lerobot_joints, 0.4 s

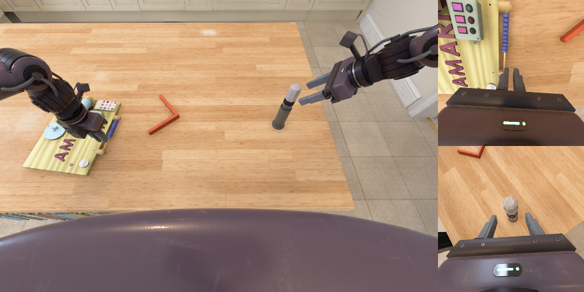R joints 92 76 -95 105 -54 18 64, 525 -260 195, 30 53 -79, 87 -49 0, 62. L joints 87 71 -103 97 -73 -2 -73, 446 389 65, 2 -3 -100, -15 -99 2, 10. Torso joints 698. Base. Head 0 62. Camera 119 0 630, 47 0 -88, 0 -100 0
{"right_j1.pos": 92.2, "right_j2.pos": 75.7, "right_j3.pos": -95.2, "right_j4.pos": 104.6, "right_j5.pos": -53.6, "right_j6.pos": 18.2, "right_j7.pos": 64.0, "right_grip.pos": 57, "left_j1.pos": 86.8, "left_j2.pos": 71.3, "left_j3.pos": -102.8, "left_j4.pos": 97.3, "left_j5.pos": -72.5, "left_j6.pos": -2.2, "left_j7.pos": -72.9, "left_grip.pos": 9, "t1.pos": 698.2, "forward.pos": 0.0, "left.pos": 0.0, "turn_left.pos": 0.0, "pan.pos": -0.1, "tilt.pos": 62.0}

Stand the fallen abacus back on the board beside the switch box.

{"right_j1.pos": 92.2, "right_j2.pos": 75.7, "right_j3.pos": -95.2, "right_j4.pos": 104.7, "right_j5.pos": -53.6, "right_j6.pos": 18.2, "right_j7.pos": 64.0, "right_grip.pos": 57, "left_j1.pos": 87.0, "left_j2.pos": 70.8, "left_j3.pos": -102.8, "left_j4.pos": 94.4, "left_j5.pos": -74.3, "left_j6.pos": -2.1, "left_j7.pos": -73.6, "left_grip.pos": 9, "t1.pos": 698.2, "forward.pos": -0.1, "left.pos": -0.1, "turn_left.pos": 0.0, "pan.pos": 0.0, "tilt.pos": 61.9}
